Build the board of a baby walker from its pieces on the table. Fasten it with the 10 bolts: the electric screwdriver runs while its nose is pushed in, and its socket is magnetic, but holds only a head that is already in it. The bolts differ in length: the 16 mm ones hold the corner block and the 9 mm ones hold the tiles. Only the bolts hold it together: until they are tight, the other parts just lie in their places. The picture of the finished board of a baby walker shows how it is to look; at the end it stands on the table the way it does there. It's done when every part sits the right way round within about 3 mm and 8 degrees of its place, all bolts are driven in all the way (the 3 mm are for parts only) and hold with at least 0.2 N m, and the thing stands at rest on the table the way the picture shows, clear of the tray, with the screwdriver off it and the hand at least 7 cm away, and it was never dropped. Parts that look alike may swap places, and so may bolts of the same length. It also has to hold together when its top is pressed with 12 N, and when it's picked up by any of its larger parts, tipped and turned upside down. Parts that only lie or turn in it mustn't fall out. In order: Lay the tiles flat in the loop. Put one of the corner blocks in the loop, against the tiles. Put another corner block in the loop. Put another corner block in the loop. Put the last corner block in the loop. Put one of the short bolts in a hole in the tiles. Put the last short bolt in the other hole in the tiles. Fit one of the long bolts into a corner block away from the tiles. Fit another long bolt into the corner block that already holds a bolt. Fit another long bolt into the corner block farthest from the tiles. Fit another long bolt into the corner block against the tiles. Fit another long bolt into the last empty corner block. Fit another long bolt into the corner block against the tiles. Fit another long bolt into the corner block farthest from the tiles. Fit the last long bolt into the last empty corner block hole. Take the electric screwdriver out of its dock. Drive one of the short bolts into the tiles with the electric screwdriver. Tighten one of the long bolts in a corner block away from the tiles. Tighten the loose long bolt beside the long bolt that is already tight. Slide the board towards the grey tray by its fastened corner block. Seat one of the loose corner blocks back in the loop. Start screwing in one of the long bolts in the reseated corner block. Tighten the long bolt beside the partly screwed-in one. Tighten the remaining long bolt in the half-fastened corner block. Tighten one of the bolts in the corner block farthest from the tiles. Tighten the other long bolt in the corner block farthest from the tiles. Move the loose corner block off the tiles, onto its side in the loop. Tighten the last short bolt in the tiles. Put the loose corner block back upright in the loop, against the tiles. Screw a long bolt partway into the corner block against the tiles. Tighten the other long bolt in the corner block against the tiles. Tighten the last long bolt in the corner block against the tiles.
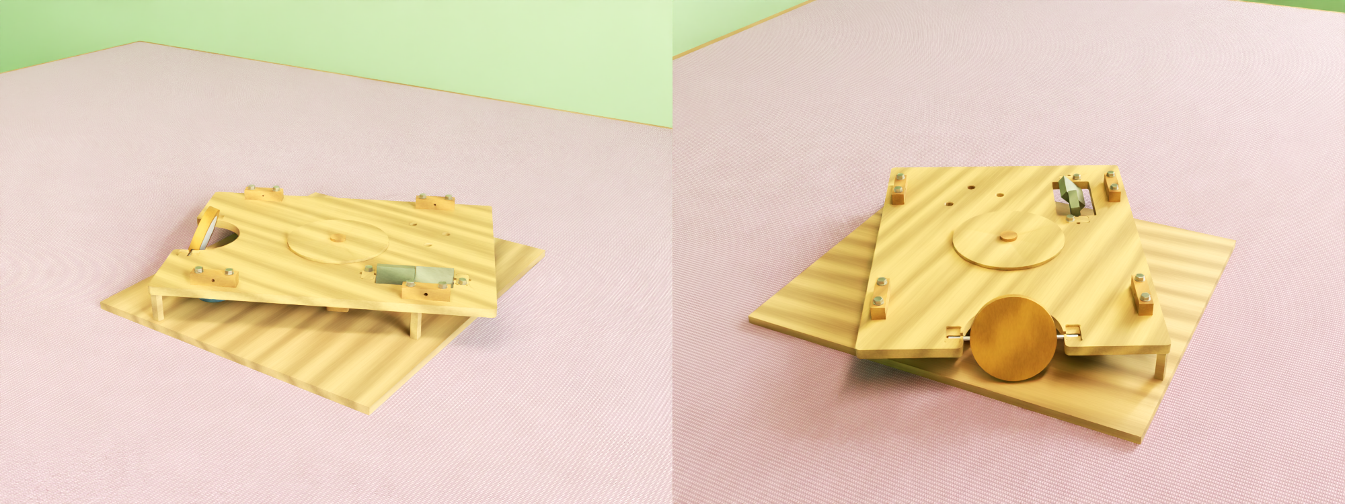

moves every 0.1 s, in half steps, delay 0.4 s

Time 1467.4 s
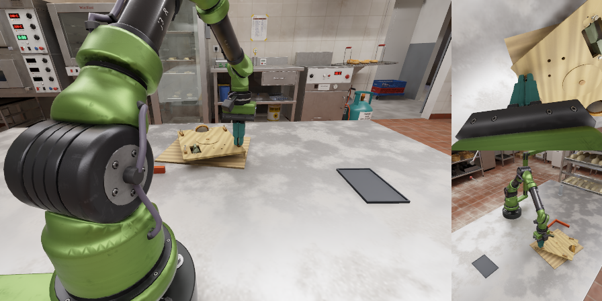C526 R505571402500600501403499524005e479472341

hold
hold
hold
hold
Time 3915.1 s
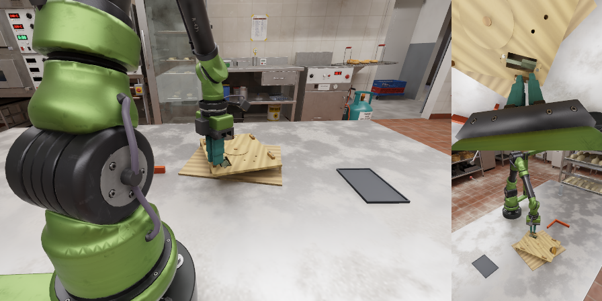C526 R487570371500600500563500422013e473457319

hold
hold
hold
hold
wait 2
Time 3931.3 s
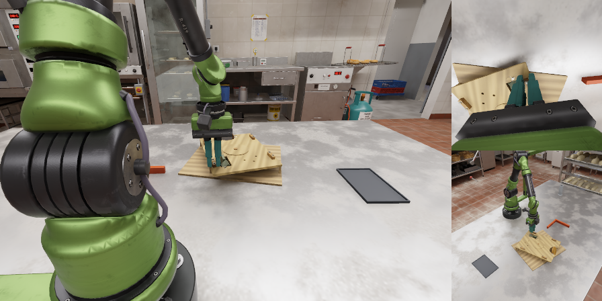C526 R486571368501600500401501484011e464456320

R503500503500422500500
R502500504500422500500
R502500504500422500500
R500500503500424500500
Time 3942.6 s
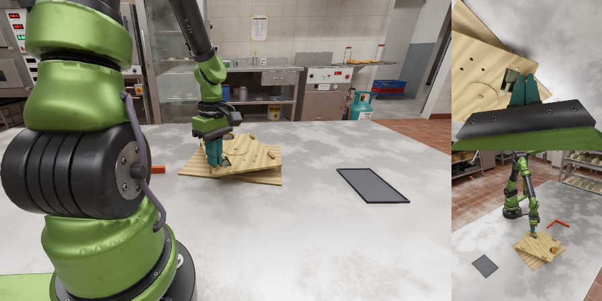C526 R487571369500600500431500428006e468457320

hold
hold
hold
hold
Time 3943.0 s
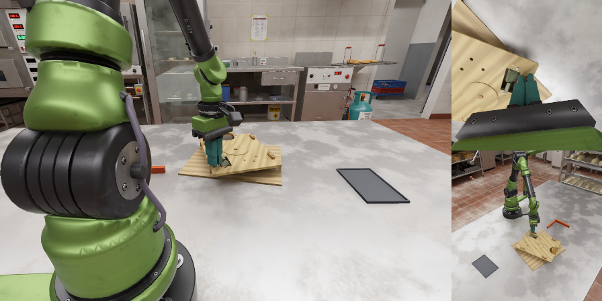C526 R487571369500600500431500428006e468457320

R500504500
hold
R499508499
R499510499
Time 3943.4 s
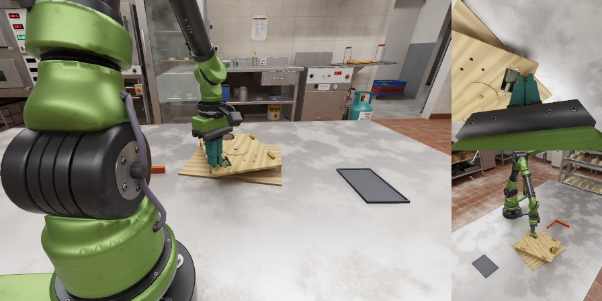C526 R487571369500600500431500428006e467457320

R497512497
R497514497
R497516497
R497518497
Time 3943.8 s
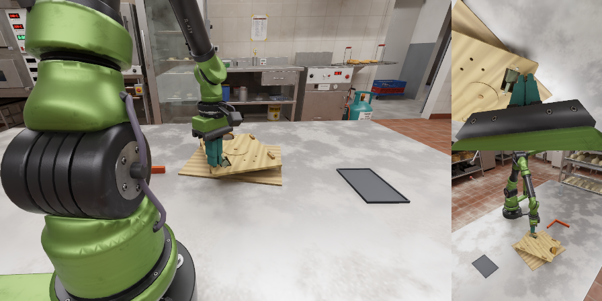C526 R487571369500600500431500428006e467457320

R497520497
hold
hold
hold
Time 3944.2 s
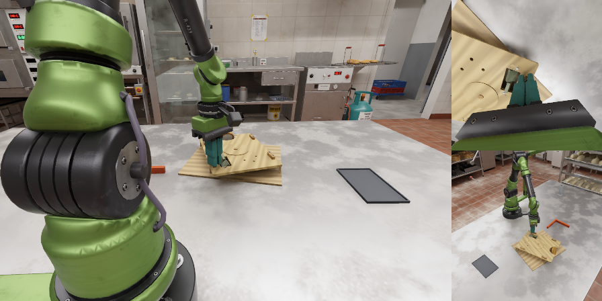C526 R487571369501600500431500428006e467457320

hold
hold
hold
R497524497
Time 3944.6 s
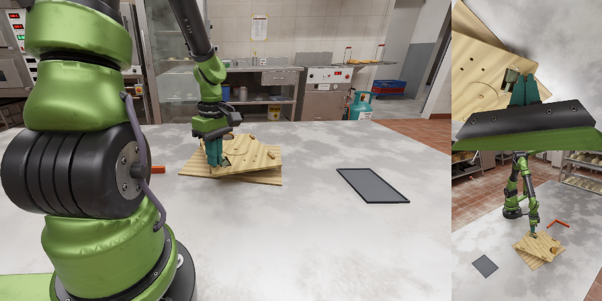C526 R487571369500600500431500428006e467457320

R498526496
hold
R497528494
hold
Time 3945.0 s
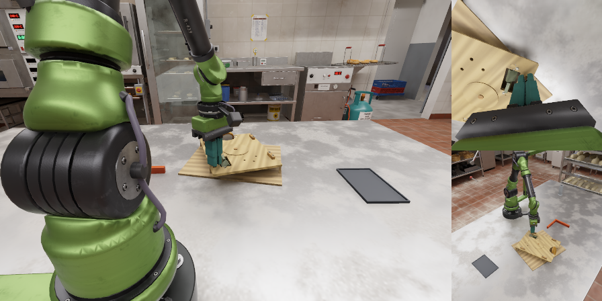C526 R487571370500600500431500428006e467457320

hold
hold
hold
hold
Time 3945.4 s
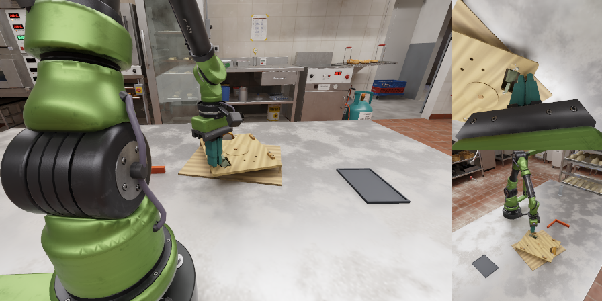C526 R487571370501600500431501428006e467457320

R498528493499506501500
R500528494499516501500
R500528494497526500500
R500528494497530500500
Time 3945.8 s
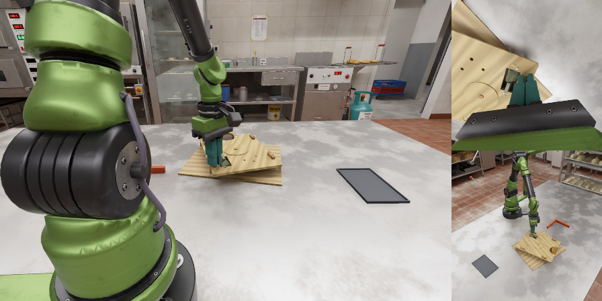C526 R487571370501600501431501428006e467457320

R500528494497530500500
R498528496497530500500
R498528496499530499500
R497528494499530499500
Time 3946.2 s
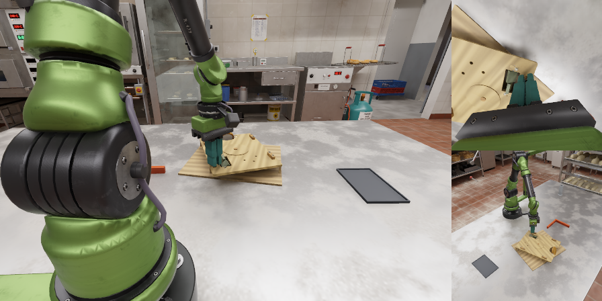C526 R487571370500600501424501435006e467457320

R497528494497530500500
R498528496499528501500
R500528494499528501500
R500528494497530500500
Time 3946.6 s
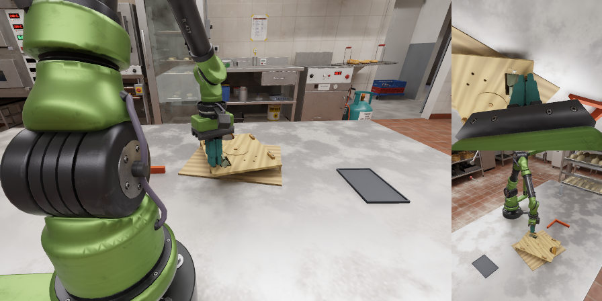C526 R487571370500600501412501452006e466457320

R500528494499530499500
R500528494499530499500
R500528494497530500500
R500528494497530500500
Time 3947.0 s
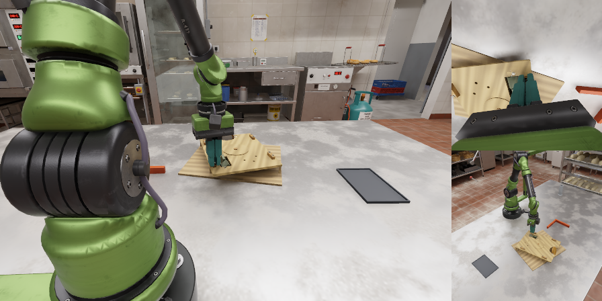C526 R487571370500600501404500471006e465457320

R500528494499530499500
R500528494499530499500
R500528494497530500500
R501528496497530500500
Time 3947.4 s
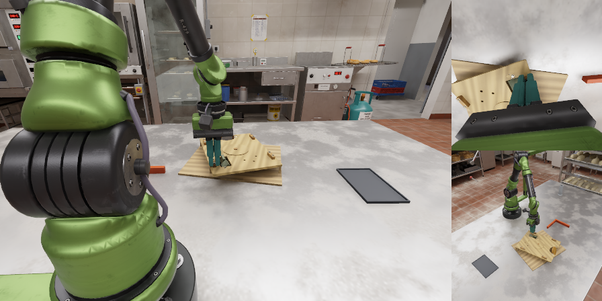C526 R486571370500600501400500492006e464457321

R501528496499530499500
R501528496499530499500
R501526496499526499500e488512522
hold
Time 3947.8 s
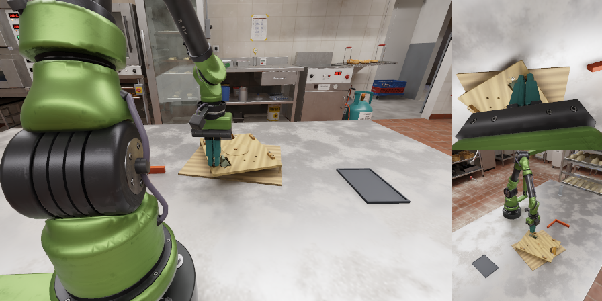C526 R486571370500600501401500510006e463457321

hold
hold
hold
hold
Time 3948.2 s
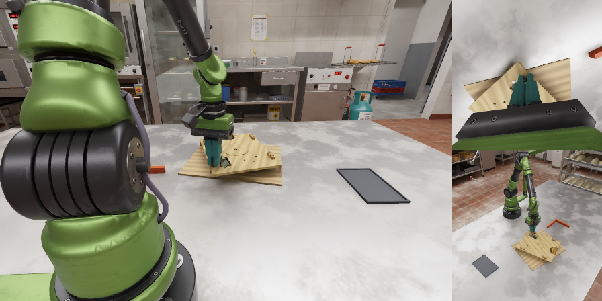C526 R486571370500600500405500532006e462457322

R501524496
R501520496
R500514497
R501510499
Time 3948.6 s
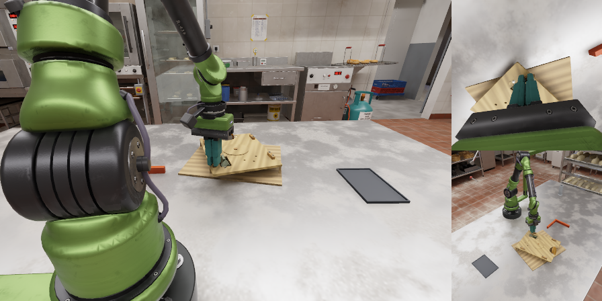C526 R486571370500600500406500533006e461457322

R501506499
R501500501
R501498501
hold
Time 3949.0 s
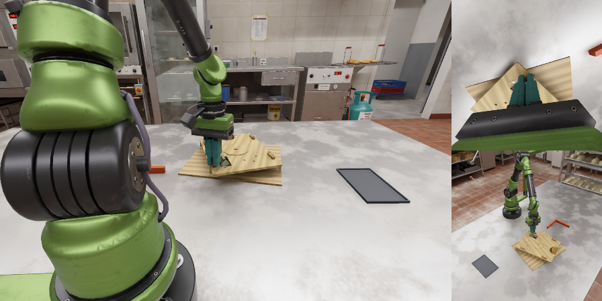C526 R486571370500600500406500533006e461457322

hold
hold
hold
hold
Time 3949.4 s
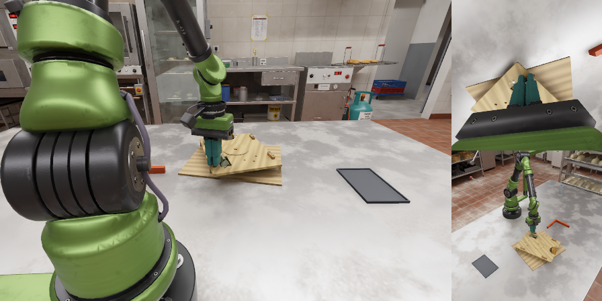C526 R486571370500600500406500533006e461457322

hold
R501498501500502500514
R501498501500502500505
hold
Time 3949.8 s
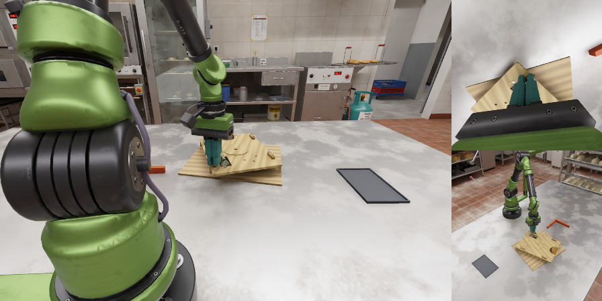C526 R486571370500600500406500534006e461457322

hold
hold
hold
hold
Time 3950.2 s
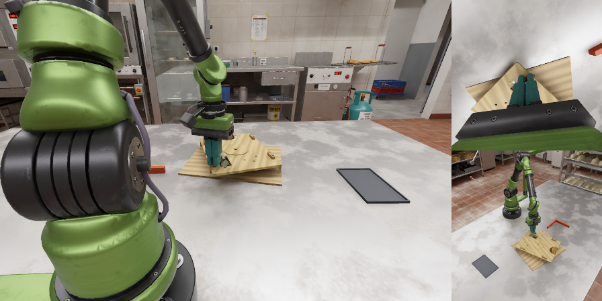C526 R486571370500600500406500534006e461457322

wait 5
R500500500500498500500
R500500500500494500500
R501500501500486500500
R501500501500478500500
R500500500500470500500
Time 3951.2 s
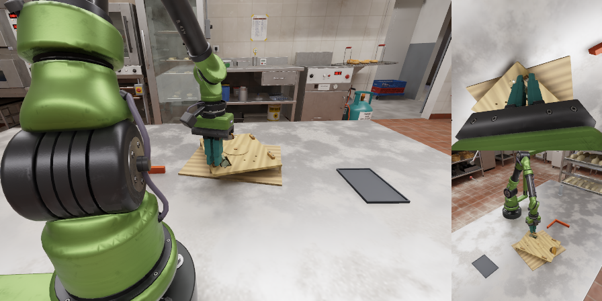C526 R487571370500600500406500534011e461457322

R500500500500466500500
R499500501500464500500
R500500500500466500500
R499500499500466500500
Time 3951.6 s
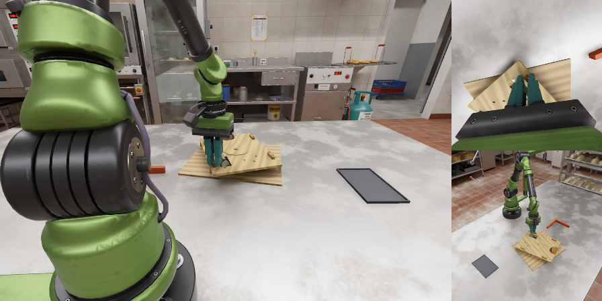C526 R487571370500600500404500527011e462457322

R500500497499466499500
R500500497499466499500
R500500500499466501500
R500502500499466501500
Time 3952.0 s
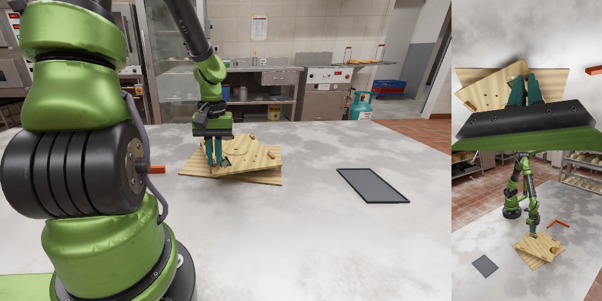C526 R487571370500600500400500500011e463457321

R500502500500466500500
R500500500500466500500
R500500500500466500500
R500500500500466500500
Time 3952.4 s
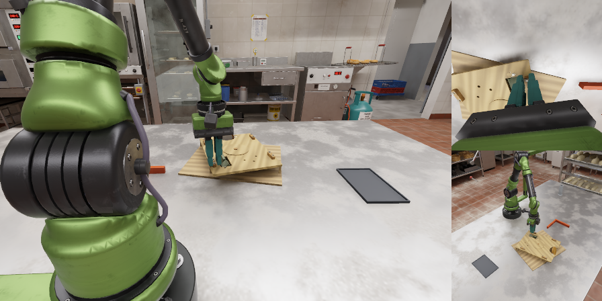C526 R487571370501600500403500474011e464457321

R500500500500466500500
R500500500500466500500
R500500500500472500500
R501500499500480500500
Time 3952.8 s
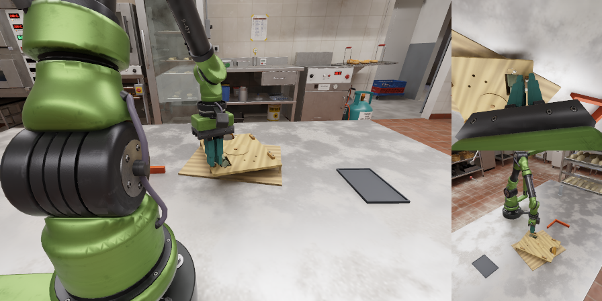C526 R487571370501600499413500451011e465457321

R500500500500488500500
R500500500
hold
hold
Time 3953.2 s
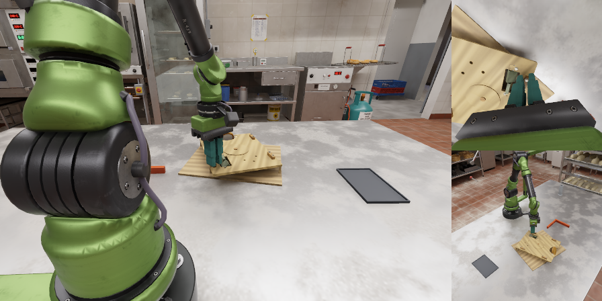C526 R487571370501600500427500432011e467457320

hold
hold
hold
hold
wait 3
